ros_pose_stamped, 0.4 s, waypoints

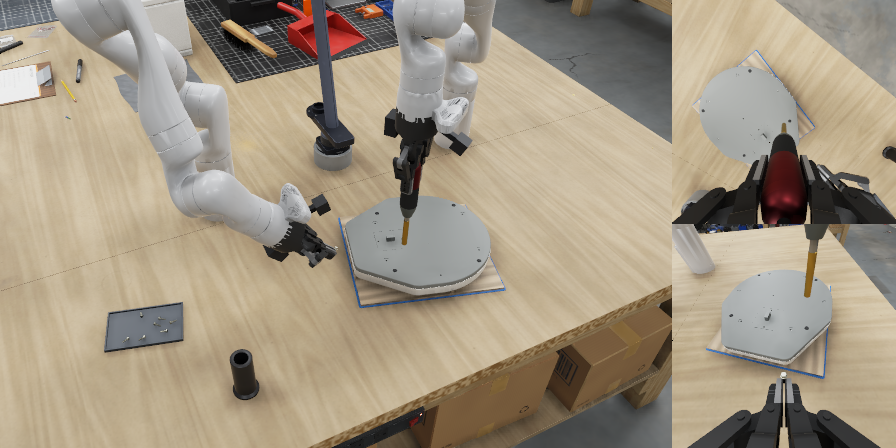R 407 -213 880, -2 69 -73, 100 -3 -6, 2. L 452 -57 1042, 0 0 -100, 58 -82 0, 34. Camera 1199 -571 1741, -67 32 -67, 44 90 0
right_pose: {position: {x: 0.4071, y: -0.2130, z: 0.8796}, orientation: {x: -0.676, y: -0.637, z: -0.245, w: 0.277}}
right_gripper: {position: 0.0018}
left_pose: {position: {x: 0.4518, y: -0.0570, z: 1.0416}, orientation: {x: 0.953, y: 0.302, z: 0.000, w: 0.001}}
left_gripper: {position: 0.0336}

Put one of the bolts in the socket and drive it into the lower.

right_pose: {position: {x: 0.4097, y: -0.2028, z: 0.8806}, orientation: {x: -0.655, y: -0.653, z: -0.264, w: 0.273}}
right_gripper: {position: 0.0003}
left_pose: {position: {x: 0.4518, y: -0.0570, z: 1.0427}, orientation: {x: 0.953, y: 0.302, z: 0.000, w: 0.001}}
left_gripper: {position: 0.0196}
